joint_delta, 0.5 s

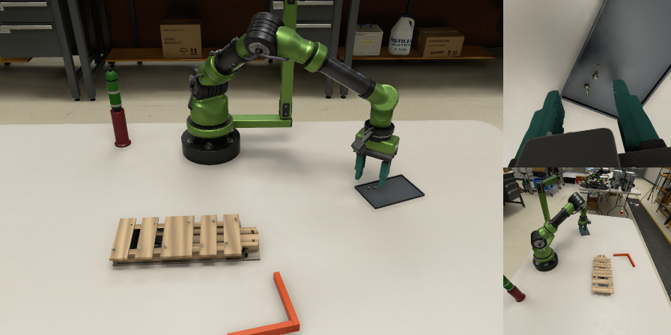R joints -29 49 50 93 -61 68 -72, 211 415 42, 0 1 -100, 56 83 0, 51. Camera 1177 86 723, -83 2 -56, 3 100 0

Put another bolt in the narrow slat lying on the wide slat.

R509504501504495495468494
